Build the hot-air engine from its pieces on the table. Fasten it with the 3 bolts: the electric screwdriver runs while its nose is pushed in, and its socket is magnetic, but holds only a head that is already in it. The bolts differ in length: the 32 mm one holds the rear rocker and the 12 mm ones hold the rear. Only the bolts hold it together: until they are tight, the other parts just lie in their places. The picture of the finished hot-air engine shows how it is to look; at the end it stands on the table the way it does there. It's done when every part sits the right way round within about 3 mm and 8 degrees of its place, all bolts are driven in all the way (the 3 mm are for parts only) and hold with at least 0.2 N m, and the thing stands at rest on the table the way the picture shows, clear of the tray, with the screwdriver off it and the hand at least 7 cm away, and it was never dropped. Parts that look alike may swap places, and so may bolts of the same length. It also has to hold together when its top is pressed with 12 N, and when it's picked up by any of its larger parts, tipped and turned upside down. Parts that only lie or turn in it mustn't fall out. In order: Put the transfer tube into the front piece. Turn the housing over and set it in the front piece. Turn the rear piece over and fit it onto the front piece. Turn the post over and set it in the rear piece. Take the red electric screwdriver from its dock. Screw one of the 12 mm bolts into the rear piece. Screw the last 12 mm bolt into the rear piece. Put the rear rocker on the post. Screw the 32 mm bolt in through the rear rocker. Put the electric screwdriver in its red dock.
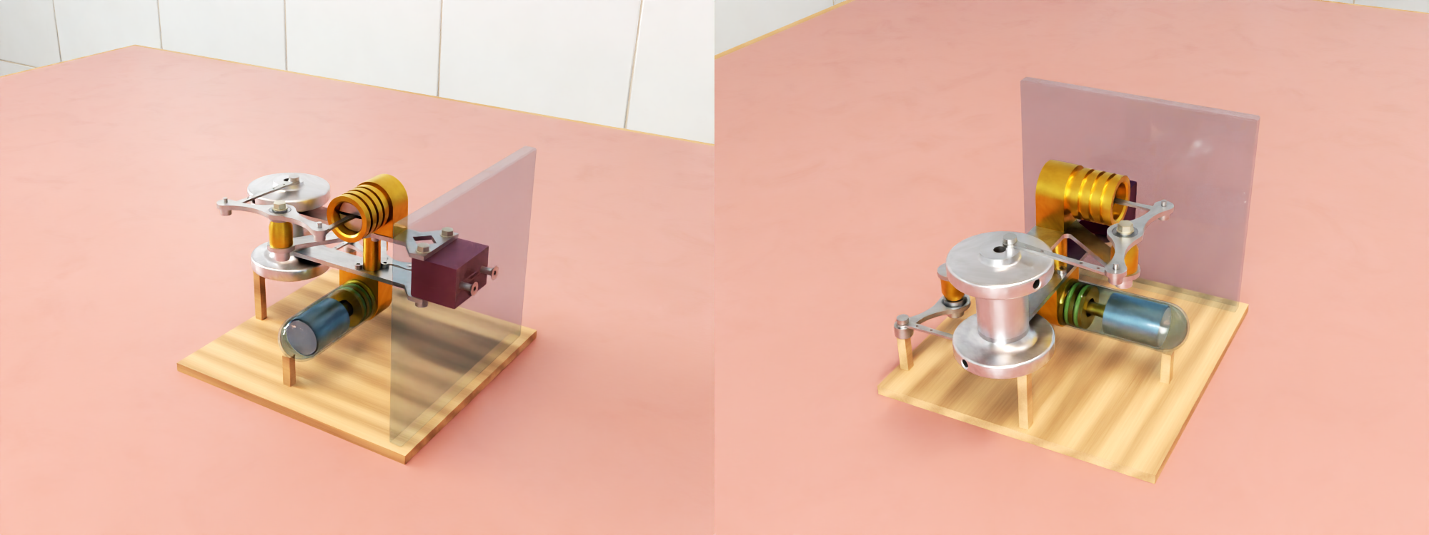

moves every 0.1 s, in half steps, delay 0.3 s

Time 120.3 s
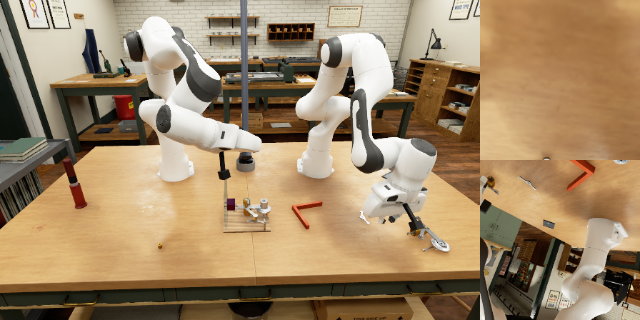C526 R503587444574550545437530572047e420514522 L624650433491599513403494477027e597522512

L600512497502494500500
L596516498502496500500
L580518499502496500500
L566516498502496500500
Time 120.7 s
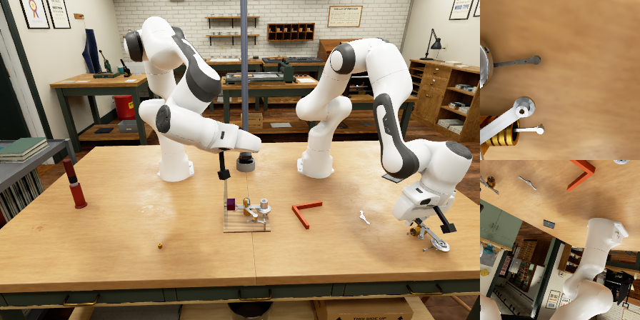C526 R502587444574550545437530572047e420514522 L643651432490599514404494473027e605527508

L546514500
L532510499
L516504499
hold
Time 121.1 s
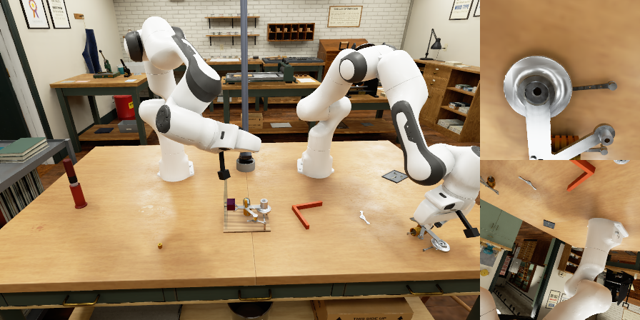C526 R503587444574550545437530572047e420514522 L658655432489598515405494471027e611533504

hold
hold
hold
hold
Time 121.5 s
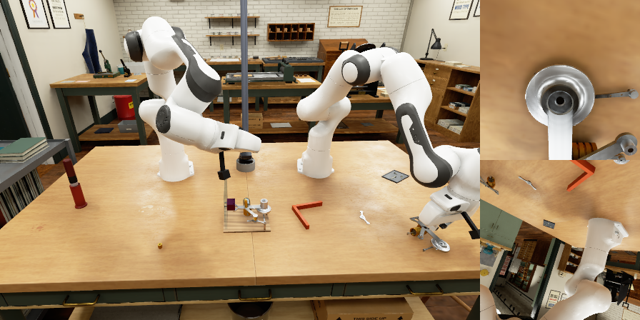C526 R503587444574550545437530572047e420514522 L659655432490598515405494471027e611533503

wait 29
L498504500
L496518504
L497532506
L497536508
L497530506
L498524504
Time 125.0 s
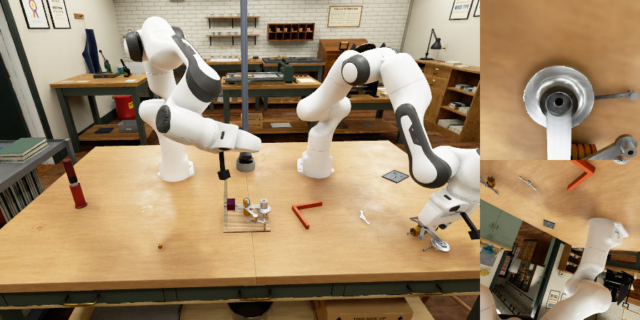C526 R502587444574550545437530572047e420514522 L659659432490598515405494471027e612535502

L498522504
L498516502
L498508500500498500472
hold
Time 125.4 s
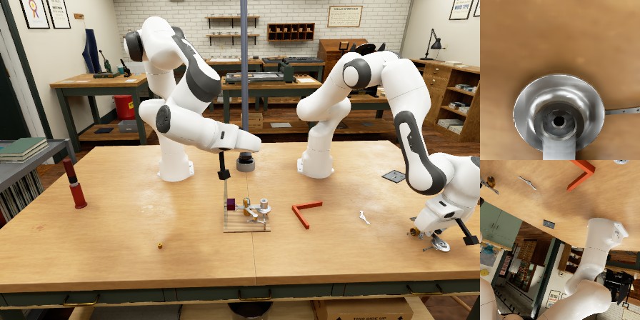C526 R502587444574550545437530572047e420514522 L658664433490598515405494471027e612537500

L500500500500500500500
hold
hold
hold
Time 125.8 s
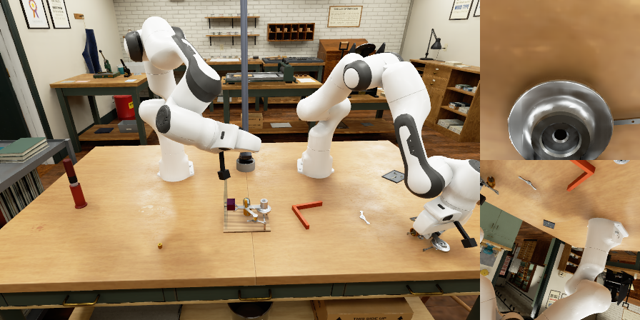C526 R502587444574550545437530572047e420514522 L658665433489598515405494470027e612538500

hold
hold
hold
hold
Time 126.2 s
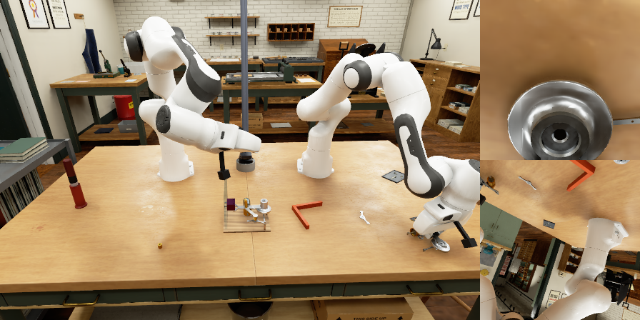C526 R502587444574550545437530572047e420514522 L658665433489598515405494470018e612538500

hold
hold
hold
Le510498505
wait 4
L498486500
L498466500498500502500
L480450498495500508500
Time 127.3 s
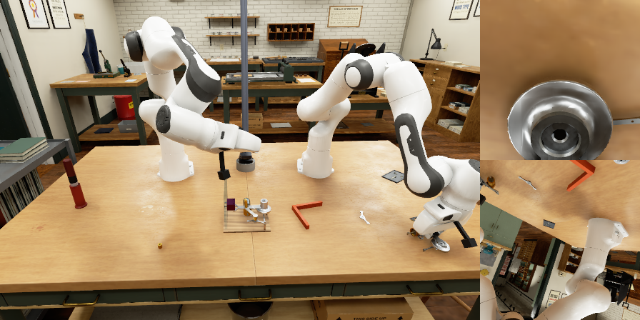C526 R502587444574550545437530572047e420514522 L658665433489598515405494470018e614537501

L454446498490500521500
L423452497485500529500
L415456497481500534500
L407460496481500536500
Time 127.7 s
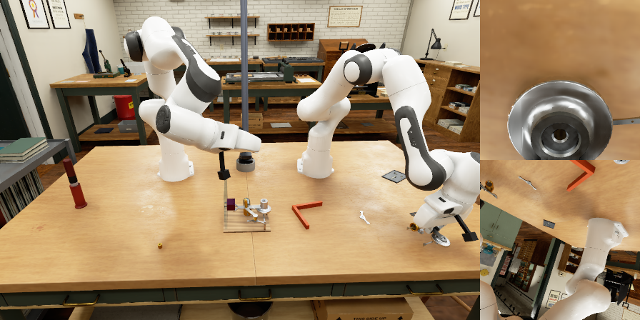C526 R502587444574550545437530572047e420514522 L653657433483598512405487471018e613532505

L407460496481500538500
L407456498481500538500
L410454500479500536500
L410454500479500536500
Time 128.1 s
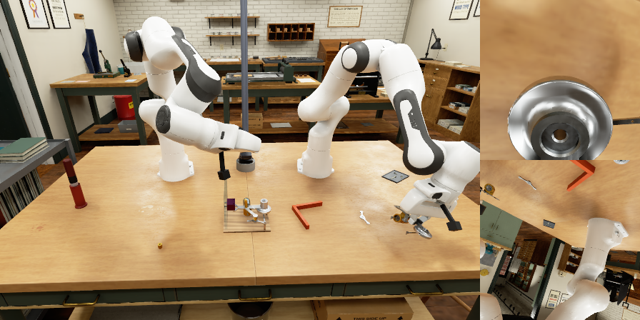C526 R503587444574550545437530572047e420514521 L634649433460591499412461474018e613525513

L408456500479500536500
L408456502477498536500
L408456502477498536500
L410458502477498536500
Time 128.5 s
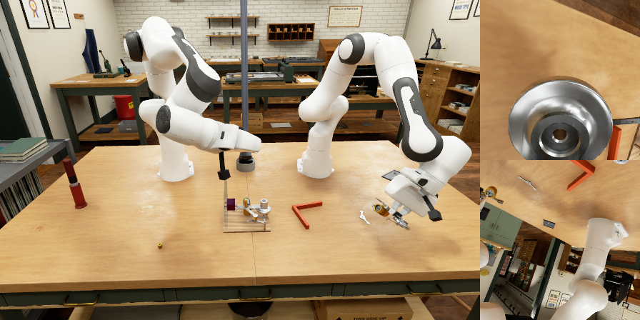C526 R502587444574549545437530572047e420514521 L616640433438578486425437482018e611520520

L406458504477498536500
L406456506477498536500
L408454506477498534500
L410456506477496534500
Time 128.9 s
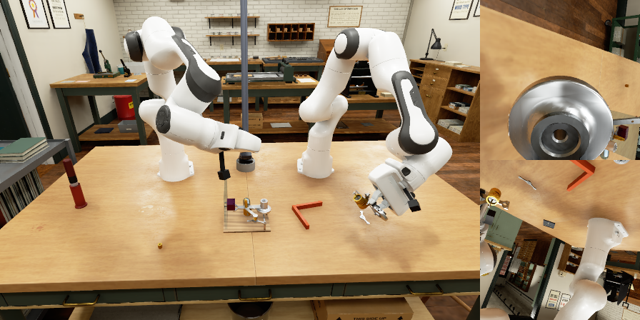C526 R502587444574550545437530572047e420514522 L594631434420554473446416495018e609516524

L412456508477496534500
L411456510477496534500
L411454512475494534500
L411454514475494534500
